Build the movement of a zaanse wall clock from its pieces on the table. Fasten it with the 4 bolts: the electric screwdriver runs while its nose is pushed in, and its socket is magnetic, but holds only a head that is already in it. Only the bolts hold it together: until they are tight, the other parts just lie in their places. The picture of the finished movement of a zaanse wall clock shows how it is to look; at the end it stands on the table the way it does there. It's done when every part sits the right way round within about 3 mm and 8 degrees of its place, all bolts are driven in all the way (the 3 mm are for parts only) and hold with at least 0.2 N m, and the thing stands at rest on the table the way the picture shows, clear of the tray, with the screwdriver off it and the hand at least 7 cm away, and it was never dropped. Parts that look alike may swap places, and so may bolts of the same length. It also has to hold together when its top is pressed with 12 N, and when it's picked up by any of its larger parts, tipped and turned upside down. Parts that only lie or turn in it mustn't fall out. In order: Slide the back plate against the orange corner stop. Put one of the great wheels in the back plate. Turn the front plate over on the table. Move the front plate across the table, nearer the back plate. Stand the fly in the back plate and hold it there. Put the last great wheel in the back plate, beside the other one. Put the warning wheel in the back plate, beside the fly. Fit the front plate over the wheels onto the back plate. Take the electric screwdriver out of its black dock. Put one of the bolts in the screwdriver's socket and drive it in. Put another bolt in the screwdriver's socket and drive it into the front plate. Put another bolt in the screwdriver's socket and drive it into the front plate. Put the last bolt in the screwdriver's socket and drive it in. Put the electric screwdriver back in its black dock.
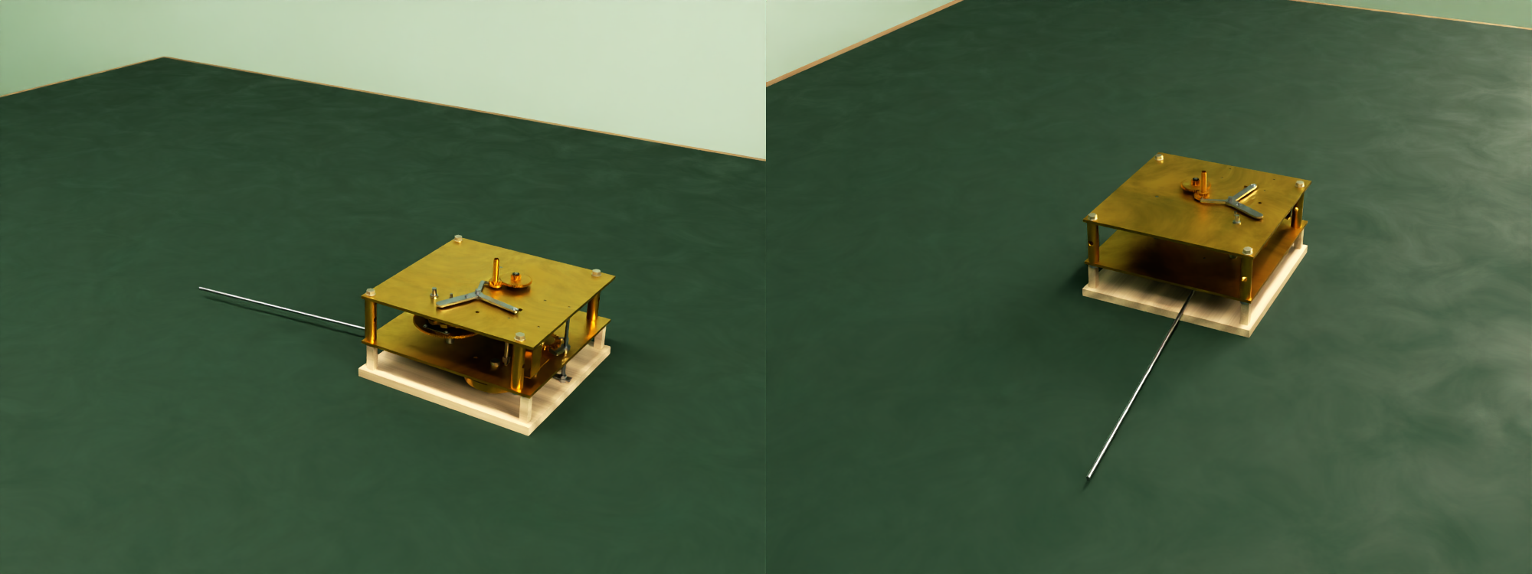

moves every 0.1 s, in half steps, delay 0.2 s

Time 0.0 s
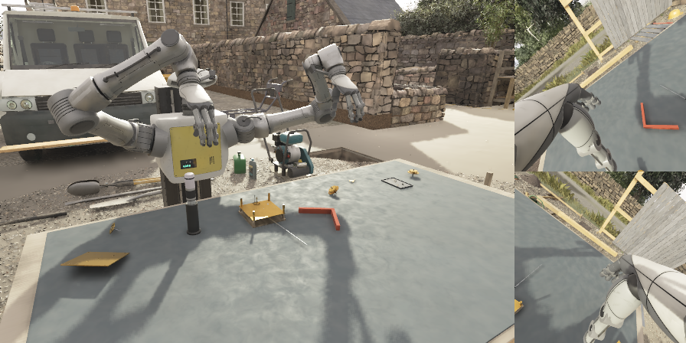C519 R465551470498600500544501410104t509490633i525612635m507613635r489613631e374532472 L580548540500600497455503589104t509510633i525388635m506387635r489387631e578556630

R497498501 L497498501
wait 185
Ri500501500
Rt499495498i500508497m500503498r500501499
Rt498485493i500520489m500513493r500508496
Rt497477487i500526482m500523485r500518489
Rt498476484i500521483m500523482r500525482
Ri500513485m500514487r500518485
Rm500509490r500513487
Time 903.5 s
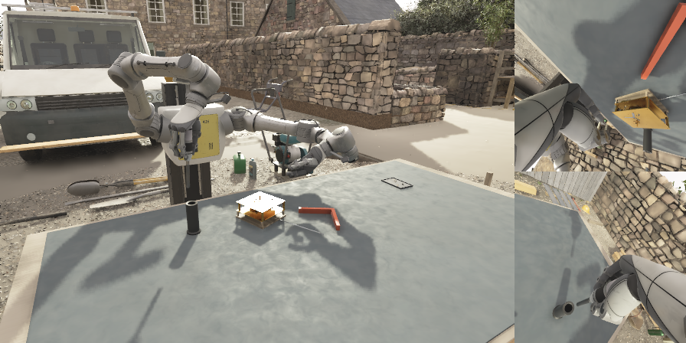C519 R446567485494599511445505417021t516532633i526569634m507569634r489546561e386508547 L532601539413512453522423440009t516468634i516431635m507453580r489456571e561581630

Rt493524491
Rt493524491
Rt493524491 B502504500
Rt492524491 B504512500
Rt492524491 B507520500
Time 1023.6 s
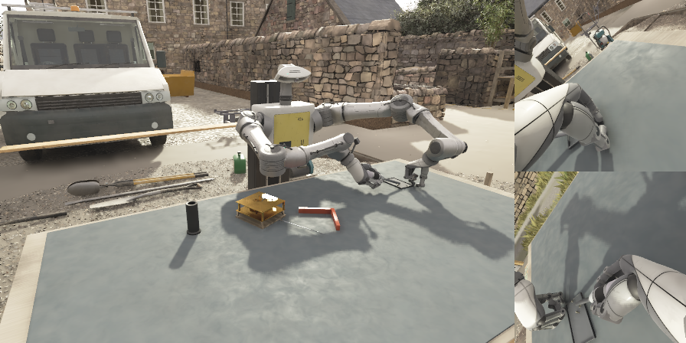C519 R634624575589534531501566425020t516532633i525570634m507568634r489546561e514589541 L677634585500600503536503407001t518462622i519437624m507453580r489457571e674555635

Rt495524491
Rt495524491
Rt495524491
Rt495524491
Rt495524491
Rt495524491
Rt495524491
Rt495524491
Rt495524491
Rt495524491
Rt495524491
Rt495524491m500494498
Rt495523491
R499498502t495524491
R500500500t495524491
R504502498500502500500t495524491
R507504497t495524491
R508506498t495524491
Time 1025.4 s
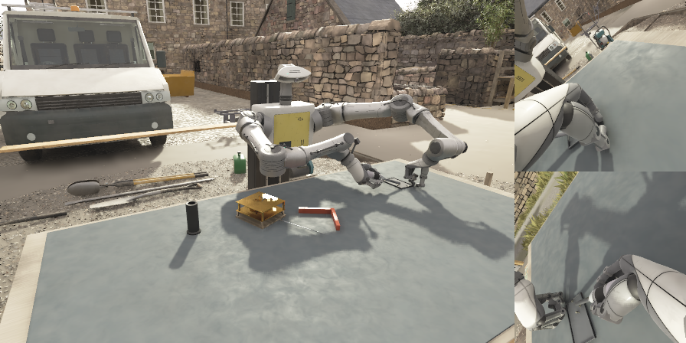C519 R634624575589534531501566425021t516532633i525570634m507568634r489546561e514589541 L677634585500600503536503407001t518462622i519437624m507453580r489457571e674555635

R508508498t495524491
R508506498498502499500t495524491
R506504499t495524491
Rt495524491
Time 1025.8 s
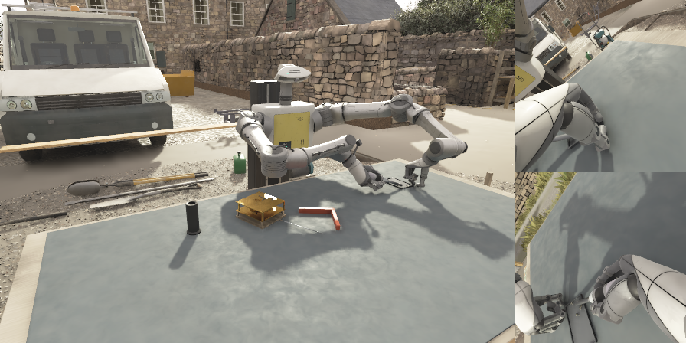C519 R636626574589534531501566425021t516532633i525570634m507568634r489546561e516591542 L677634585500600503536503407001t518462622i519437624m507453580r489457571e674555635

R498500499500500500500t495524491
Rt495524491
Rt495524491
Rt495524491m500495498
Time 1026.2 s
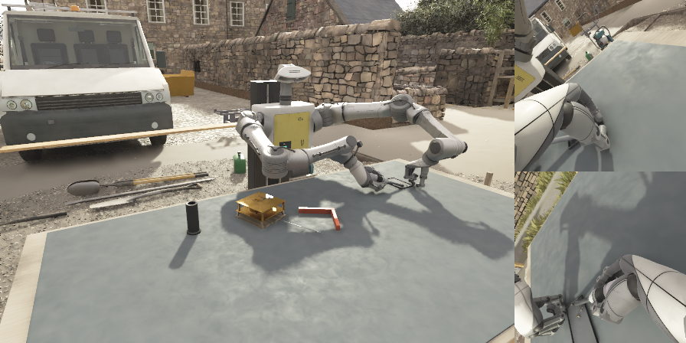C519 R638626573590533530501566425021t516532633i525569634m507568634r489546561e517592542 L677634585500600503536503407001t518462622i519437624m507453580r489457571e674555635

Rt495524491
Rt495524491
R499498502t495524491
R501498503t495524491i498488496
R502496504t495524491
R507496504t495524491
R510498507t495524491
R513498509t495524491
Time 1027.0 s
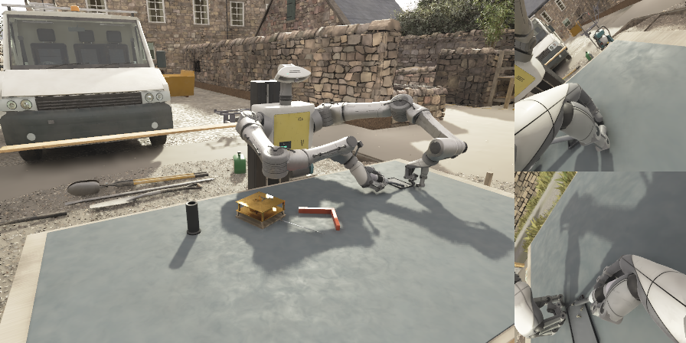C519 R638626574590533530501566425021t516532633i526569634m507568634r489546561e517592543 L677634585500600503536503407001t518462622i519437624m507453580r489457571e674555635

R513498509t495524491
R512498508t495524491
R512498508t495524491
R512498508t495524491
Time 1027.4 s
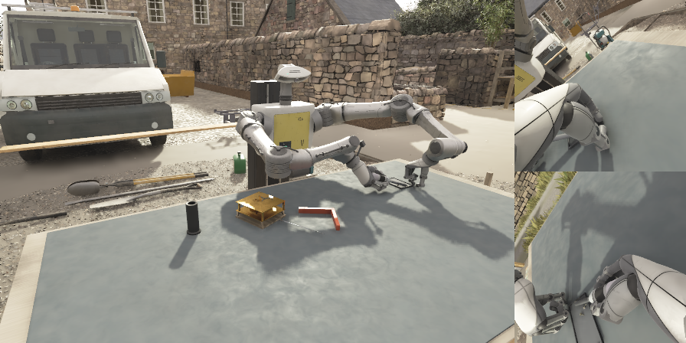C519 R641626575590533530501566425021t516532633i526569634m507568634r489546561e520592544 L677634585500600503536503407001t518462622i519437624m507453580r489457571e674555635

R513498506t495524491
R512498503t495524491
R509498501t495524491
R507498500t495524491
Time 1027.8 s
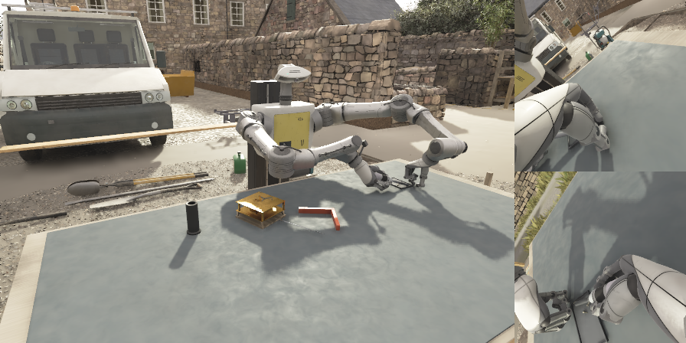C519 R644626576590533530501566425021t516532633i526569634m507568634r489546561e523592545 L677634585500600503536503407001t518462622i519437624m507453580r489457571e674555635

R507498497t495524491
R504498498501500503500t495524491
Rt495524491
R503500499t495524491
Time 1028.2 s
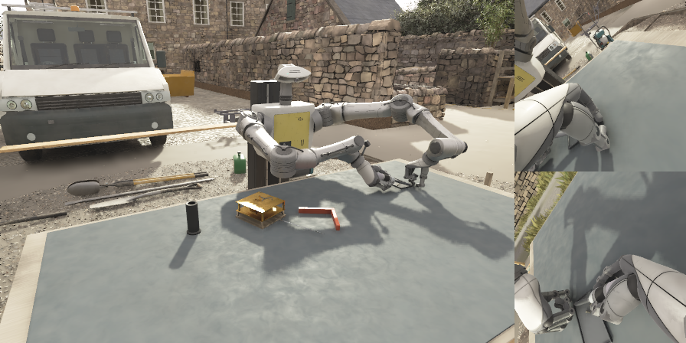C519 R647627576590533530501566425021t515531633i525569634m507568634r489546561e525592545 L677634585500600503536503407001t518462622i519437624m507453580r489457571e674555635

Rt495524491
R504500501t495525491
R504500501t495525491
R506500502t495525491
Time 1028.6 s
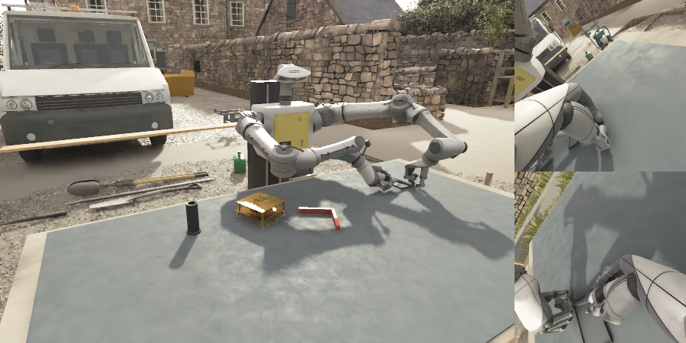C519 R647627576589533531501566425021t515531633i525569634m507568634r489546561e525592545 L677634585500600503536503407001t518462622i519437624m507453580r489457571e674555635

R506502502t495525491
Rt495525491
R504502501t495525491
R503502502t495525491
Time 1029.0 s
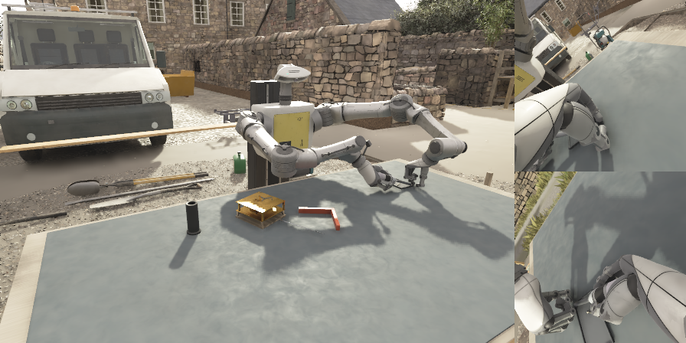C519 R648626576589533530501566425021t515531633i526569634m507567634r489546561e526592546 L677634585500600503536503407001t518462622i519437624m507453580r489457571e674555635

R505502503t495525491
Rt495525491
R503502502t495525491
Rt495525491
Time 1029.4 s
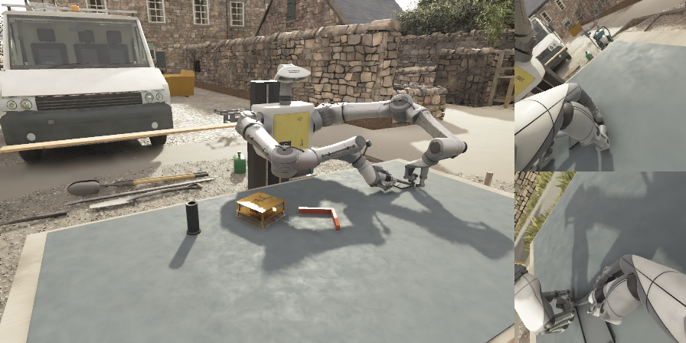C519 R648627576590532530501566425021t515531633i525569634m507567634r489546560e526592546 L677634585500600503536503407001t518462622i519437624m507453580r489457571e674555635

Rt495525491
Rt495525491
Rt495525491
Rt495525491
Rt495525491
R505502503t495525491
R508504503t495525491
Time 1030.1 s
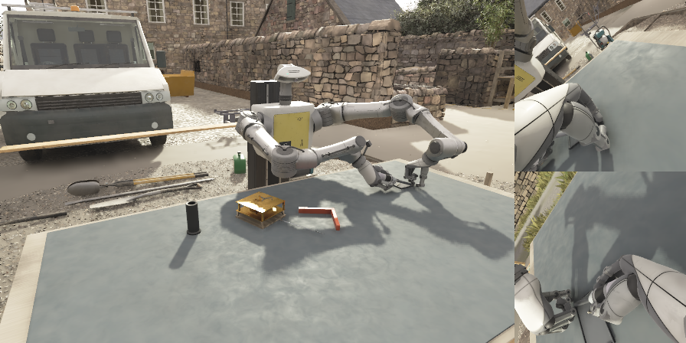C519 R648627576590532530501566425021t515531633i525569634m507567634r489546561e526592546 L677634585500600503536503407001t518462622i519437624m507453580r489457571e674555635

Rt495525491
Rt495525491
Rt495525491
Rt495525491
Rt495525491
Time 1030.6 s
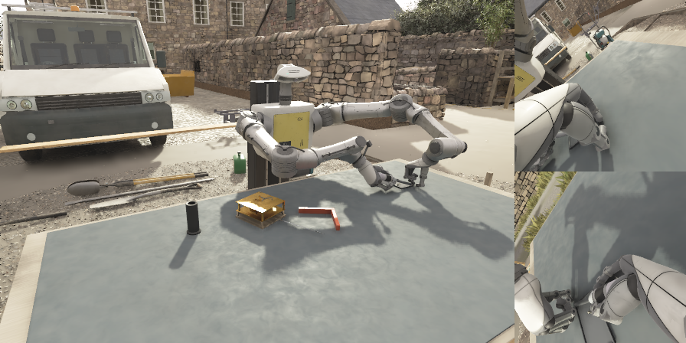C519 R648627576590532530501566425021t515531633i525569634m507567634r489546560e526592546 L677634585500600503536503407001t518462622i519437624m507453580r489457571e674555635

Rt495525491i498490497
Rt495525491
Rt495525491
Rt495525491
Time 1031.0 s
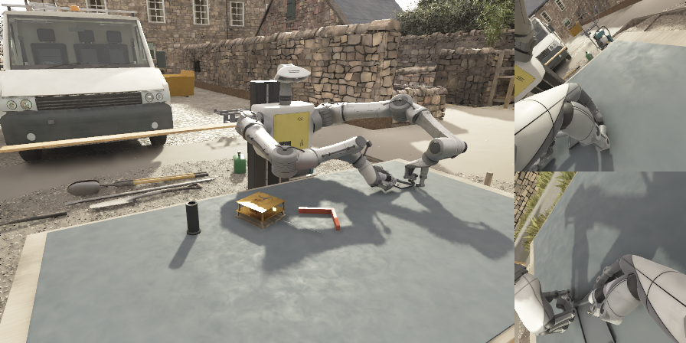C519 R648627576590532530501566425021t515531633i525569634m507567634r489546560e526592546 L677634585500600503536503407001t518462622i519437624m507453580r489457571e674555635

Rt495525491
Rt495525491
R503502502t495525491
R501500503t495525491
R496498502t495525491
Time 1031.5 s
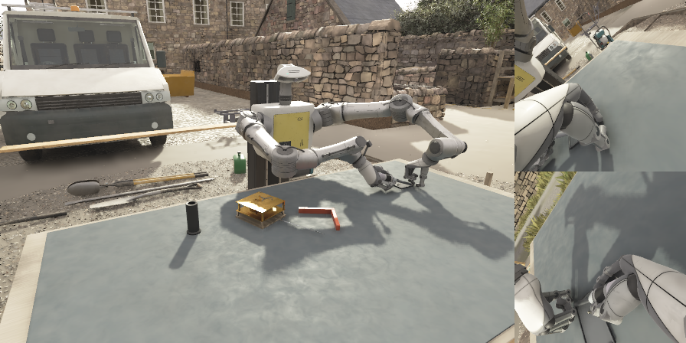C519 R648627576590532530501566425021t515531633i525569634m507567634r489546560e526592546 L677634585500600503536503407001t518462622i519437624m507453580r489457571e674555635

R490498501t495525491
R484494499t495525491
R477490499t495525491
R468484498t495525491i498489496
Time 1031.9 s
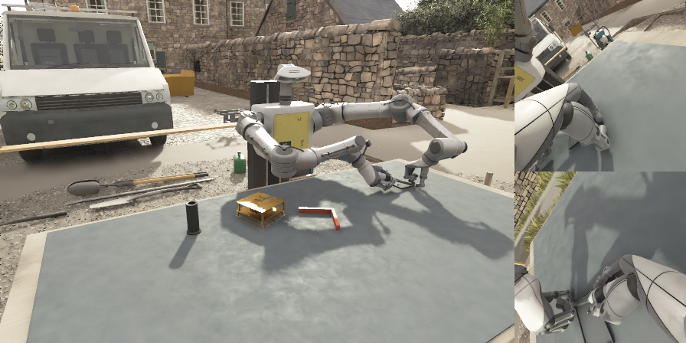C519 R647626576590532530501566425021t515531633i525569634m507567634r489546561e525592546 L677634585500600503536503407001t518462622i519437624m507453580r489457571e674555635

R463480497t495525491e473484487
R459480497t495525491
R458480498t495524491
R464484500t495524491
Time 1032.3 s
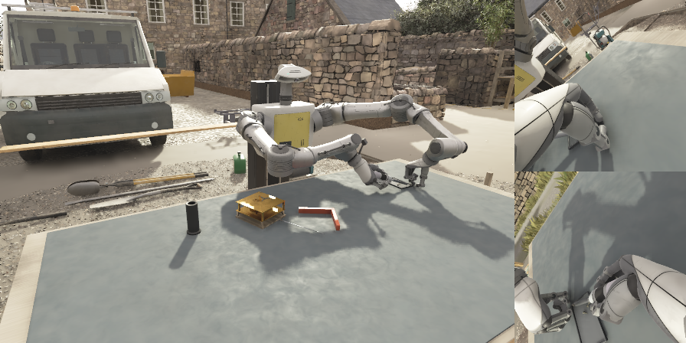C519 R641624575589534530500566425021t515532633i525569634m507568634r489546561e521590543 L677634585500600503536503407001t518462622i519437624m507453580r489457571e674555635

R476488500t495524491
Rt495524491
Rt495524491
R497498501t495524491
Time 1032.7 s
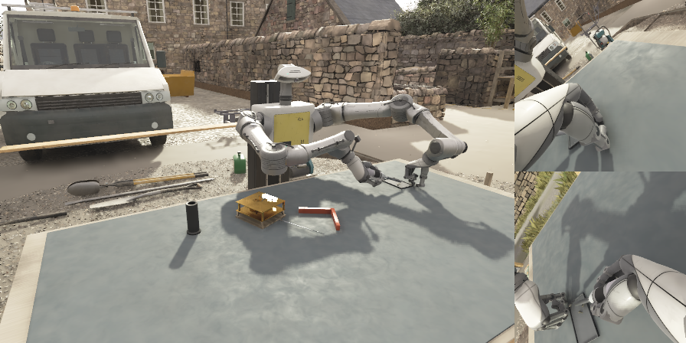C519 R634621575589534530500566425021t516532633i525570634m507568634r489546561e515588541 L677634585500600503536503407001t518462622i519437624m507453580r489457571e674555635

Rt495524491
Rt495524491
Rt495524491
Rt495524491
Rt495524491
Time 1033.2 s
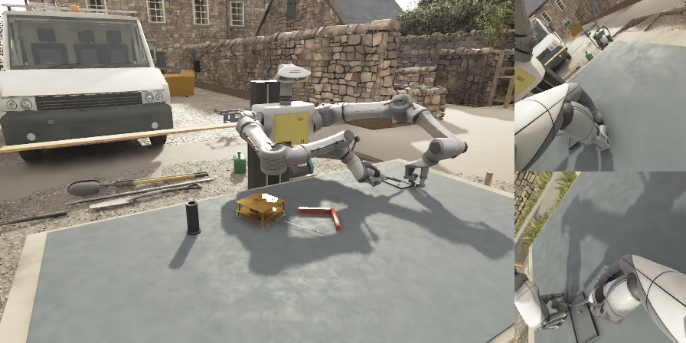C519 R634621575589534530500566425021t516532633i525570634m507568634r489546561e515588541 L677634585500600503536503407001t518462622i519437624m507453580r489457571e674555635

Rt495524491
Rt495524491
Rt495524491
Rt495524491
Rt495524491
Rt495524491
Rt495524491
Rt495524491
Rt495524491
Rt495524491
Rt495524491
Rt495524491
Rt495524491
Rt495524491
Rt495524491
Rt495524491
Rt495524491
Rt495524491m499494498
Rt495524491
Rt495524491
Rt495524491
Rt495524491
Rt495524491
Rt494524491
Rt494524491
Rt494524491
Rt494524491
Rt494524491
Rt494524491
Rt494524491i499489497
Rt494524491
Rt494524491
Rt494524491
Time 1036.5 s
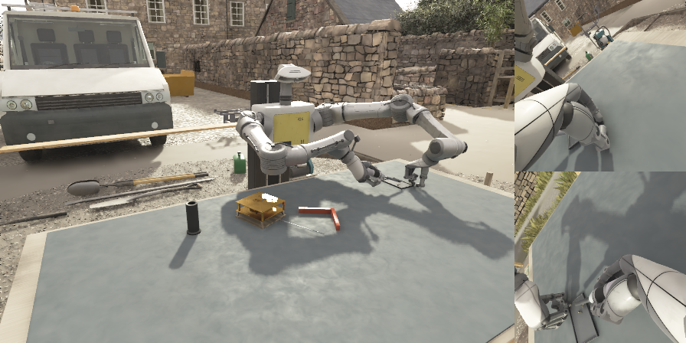C519 R634621575589534530500566425021t516532633i526570634m506568634r489546561e515588541 L677634585500600503536503407001t518462622i519437624m507453580r489457571e674555635

Rt494524491
Rt494524491
Rt494524491
Rt494524491
Rt494524491
Rt494524491
Rt494524491
Rt494524491
Rt494524491
Rt494524491
Rt494524491
Rt493524491
Rt493524491
Rt493524491
Rt493524491
Rt493524491
Rt493524491
Rt493524491
Rt493524491
Rt493524491
Rt493524491
Rt493524491
Rt493524491i498488496
Rt493524491
Rt493524491m501494498
Rt493524491
Rt493524491
Rt493524491
Rt493524491
Rt493524491
Rt493524491
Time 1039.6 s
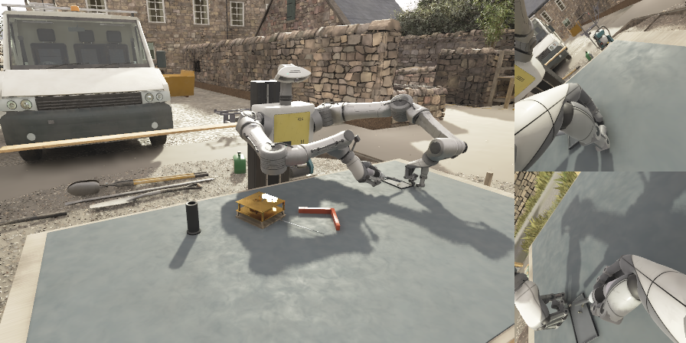C519 R634621575589534530500566425021t516532633i526569634m507568634r489546561e515588541 L677634585500600503536503407001t518462622i519437624m507453580r489457571e674555635

Rt493524491
Rt493524491
Rt493524491
Rt493524491
Rt493524491
Rt493524491
Rt493524491
Rt494524491
Rt494524491
Rt494524491
Rt494524491
Rt494524491
Rt494524491
Rt494524491
Rt494524491
Rt494524491
Rt494524491
Rt494524491
Rt494524491
Rt494524491
Rt494524491
Rt494524491
Rt494524491
Rt494524491
Rt494524491
Rt494524491
Rt494524491
Rt494524491
Rt494524491
Rt494524491
Rt494524491
Rt494524491
Rt494524491
Rt495524491
Rt495524491
Rt495524491
Rt495524491
Rt495524491
Rt495524491
Rt495524491m499494497
Rt495524491
Rt495524491
Rt495524491
Rt495524492
Rt495524492
Rt495524492
Rt495524491
R499498502t495524491
R502498501t495524491
R505500503t495524491
R508502503t495524491
R511504502t495524491
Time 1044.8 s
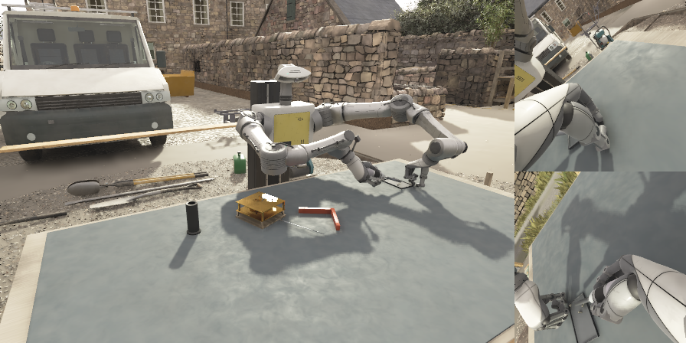C519 R635621575589534530500566425020t516532633i526569634m507568634r489546561e515588541 L677634585500600503536503407001t518462622i519437624m507453580r489457571e674555635

R512506503t495524491
R514508504t495524491
R512506503t495524491
R512506503t495524491
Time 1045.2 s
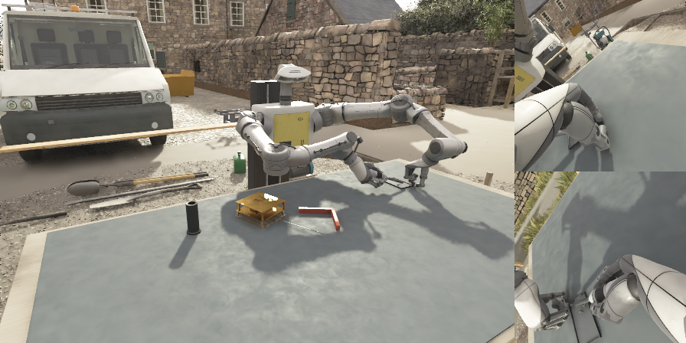C519 R638623575589534530500566425020t516532633i526569634m507568634r489546561e518589542 L677634585500600503536503407001t518462622i519437624m507453580r489457571e674555635

R513506506t495524491m500494498
R514506504t495524491
R512504503t495524491
R507504504t495524491
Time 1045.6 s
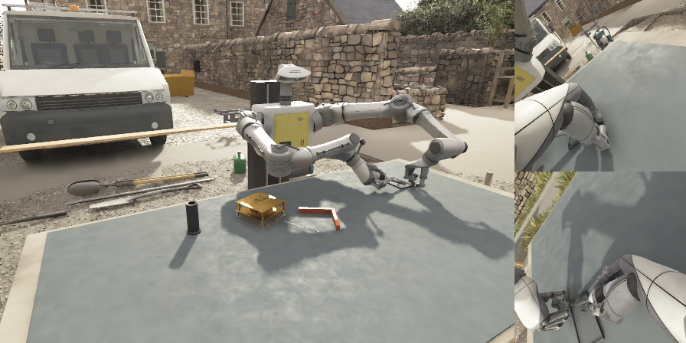C519 R641625576589534530500566425020t516532633i526569634m507568634r489546561e521590543 L677634585500600503536503407001t518462622i519437624m507453580r489457571e674555635

R503502502t495524491
Rt495524491
Rt495524491
Rt495524491
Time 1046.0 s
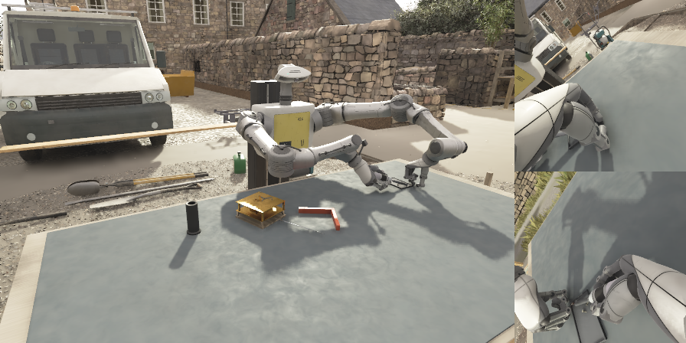C519 R643626576589534530500566425020t516532633i526569634m507568634r489546561e523591544 L677634585500600503536503407001t518462622i519437624m507453580r489457571e674555635

Rt495524491
Rt495524491
Rt495524491
Rt495524491
Rt495524491
R497502501t495524491
R497504501t495524491
Rt495524491
Rt495525491m500495498
Rt495525491
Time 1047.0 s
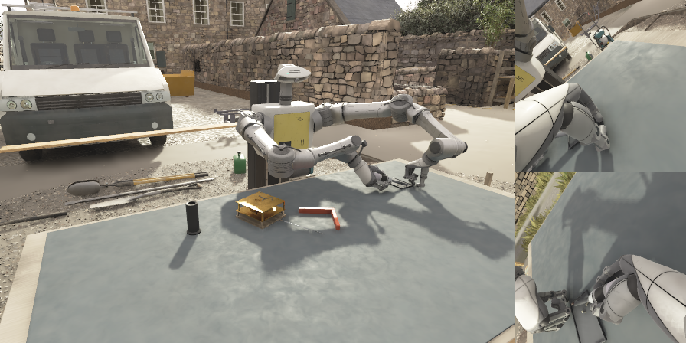C519 R643627576589533530501566425020t515531633i526569634m507567634r489546561e523592544 L677634585500600503536503407001t518462622i519437624m507453580r489457571e674555635

Rt495525491
Rt495525491
Rt495525491
Rt495525491
R499502502t495525491
Rt495525491
Rt495525491
Rt495525491
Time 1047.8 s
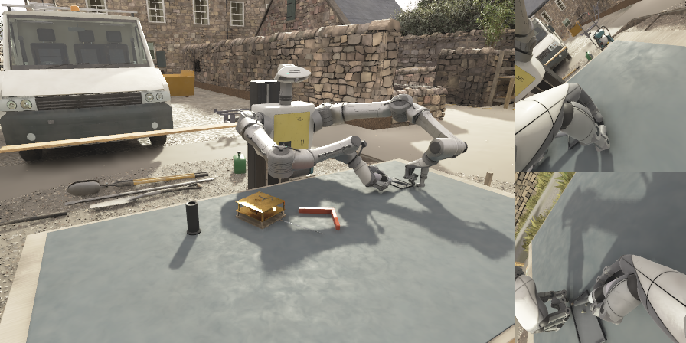C519 R643627576590533530501566425020t515531634i526569634m507567634r489546561e522592544 L677634585500600503536503407001t518462622i519437624m507453580r489457571e674555635

Rt495525491
Rt495525491
Rt495525491
Rt495525491
Rt495525491
R502500501499498504500t495525491
R504502501t495525491
R506502502498500506500t496525491
R508502503t496525491
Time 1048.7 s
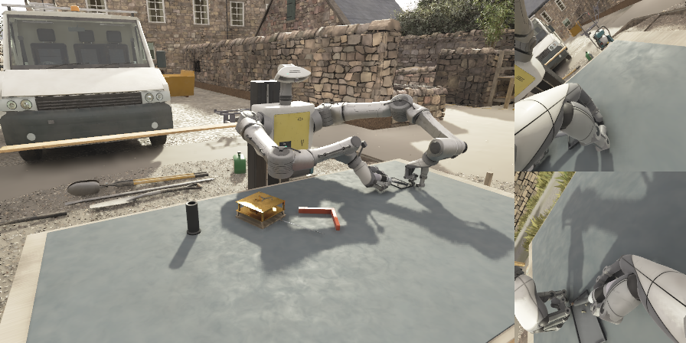C519 R643627576590532531502566425020t515531634i526569634m507567634r489546561e522592544 L677634585500600503536503407001t518462622i519437624m507453580r489457571e674555635

R511502505498500506500t496525491
R509504501t496525491
R506502499500500507500t496526491
R501502498t496526491m500497499
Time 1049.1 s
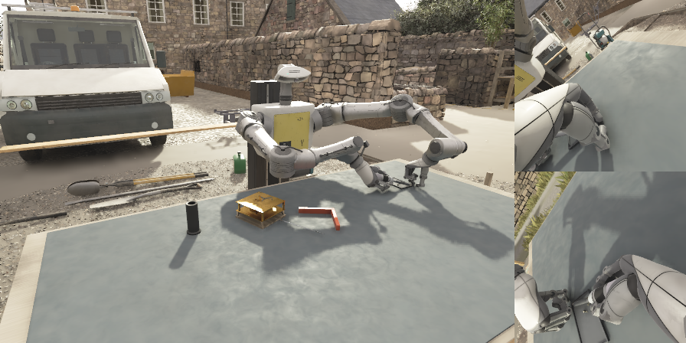C519 R646627577589533531501566425020t515531634i526569634m507567634r489546561e525592545 L677634585500600503536503407001t518462622i519437624m507453580r489457571e674555635

R502502497t496526491i497490497
R502504497t496526491
R504504498t496526491
Rt496526491
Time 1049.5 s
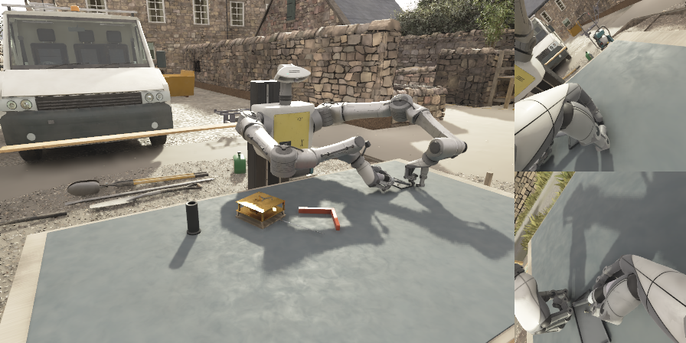C519 R646627576589534531501566425021t515531634i526568634m508567634r489546561e525592545 L677634585500600503536503407001t518462622i519437624m507453580r489457571e674555635

R504504501t496526491
Rt496527491
R504504501t496527491
R504506501t496527491
R506506502t496527490
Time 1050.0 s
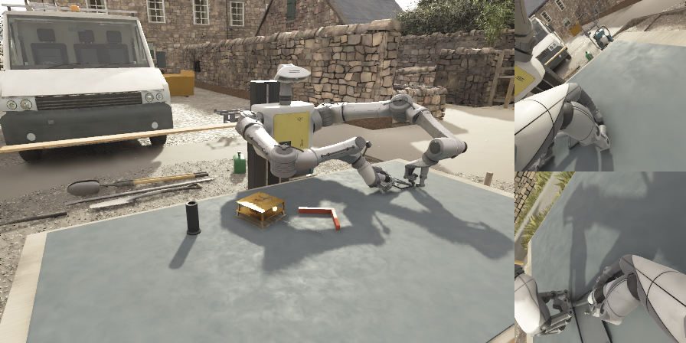C519 R647628576589534531501566425021t515530634i525568634m508566634r489546561e525592545 L677634585500600503536503407001t518462622i519437624m507453580r489457571e674555635

Rt496527490
R505504503t496527490
R505504503t496527490
Rt496527490
R505504503t496527490
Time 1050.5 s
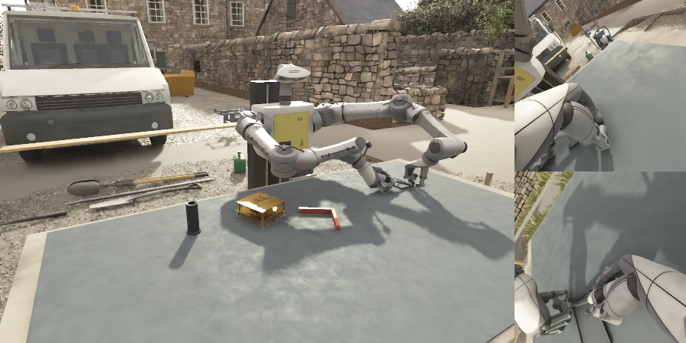C519 R647628576589534531501567425021t515530634i525568634m508566634r489546561e526592546 L677634585500600503536503407001t518462622i519437624m507453580r489457571e674555635

Rt496527490
Rt496527490
Rt496527491
Rt496527491
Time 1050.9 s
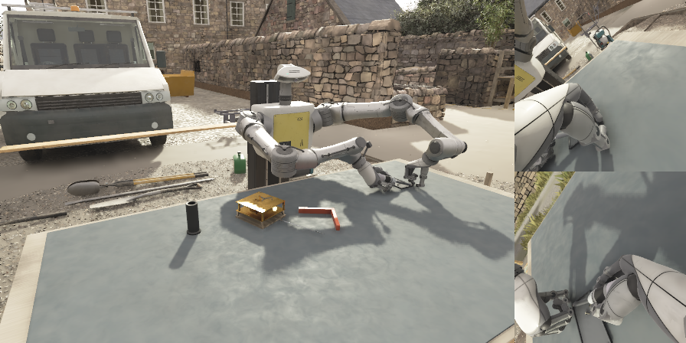C519 R647628576589534531501566425021t515530633i525568634m508566634r489546560e526592546 L677634585500600503536503407001t518462622i519437624m507453580r489457571e674555635

Rt496527490
Rt496528490i499491497
R506502502t496527490
Rt496527490
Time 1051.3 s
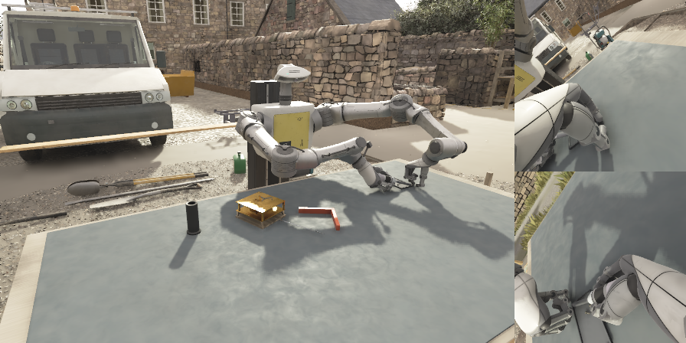C519 R648628576589534531501566425021t515530634i525568634m508566634r489546561e526592546 L677634585500600503536503407001t518462622i519437624m507453580r489457571e674555635

R508502503t496527490
Rt496527490
R506502502t497527490
Rt497528490m500499500
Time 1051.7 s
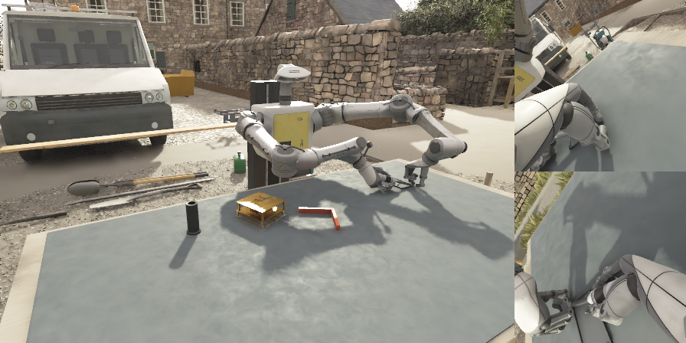C519 R648628576589534531501566425020t515530633i525568634m508566634r489547560e527592546 L677634585500600503536503407001t518462622i519437624m507453580r489457571e674555635

Rt497528490
Rt497528490
Rt497528490
Rt497528490
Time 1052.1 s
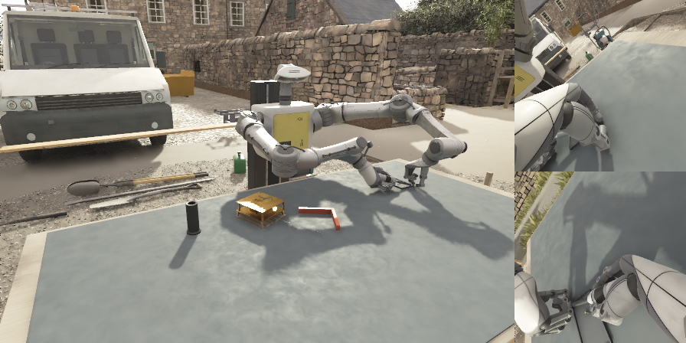C519 R648628576588535531501566425020t515530633i525568634m508565634r489547561e527592546 L677634585500600503536503407001t518462622i519437624m507453580r489457571e674555635

Rt497528490
Rt497528490
Rt497528490
Rt497528490
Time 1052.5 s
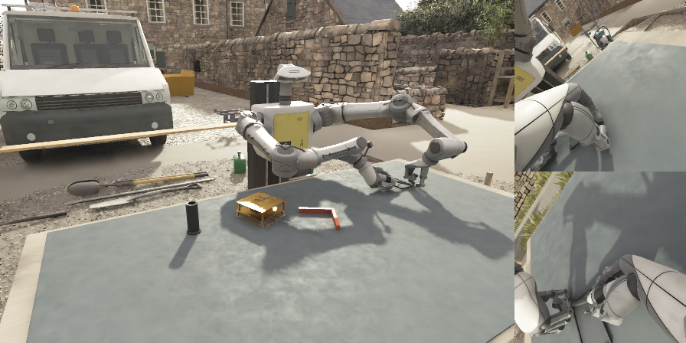C519 R648628576588535531501566425020t515530633i525568634m508565634r489546561e527592546 L677634585500600503536503407001t518462622i519437624m507453580r489457571e674555635

Rt497528490
R507502500t497528490
Rt497527490
Rt497528490
